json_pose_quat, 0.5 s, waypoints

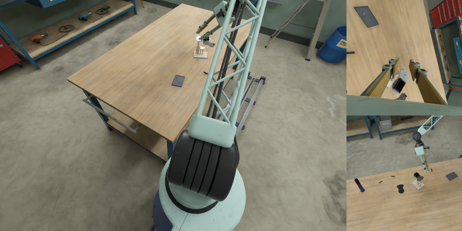R 469 -941 226, 65 12 -75, 72 -42 55, 40. Base. Camera 19 149 825, 31 -49 -82, -84 -54 0
{"arm": {"position": [0.469, -0.941, 0.226], "rotation": [0.141, 0.778, 0.520, 0.323], "gripper": 0.040}, "base": [0.000, 0.000, 0.000]}

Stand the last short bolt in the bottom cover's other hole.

{"arm": {"position": [0.481, -0.830, 0.181], "rotation": [0.046, 0.621, 0.756, 0.199]}}
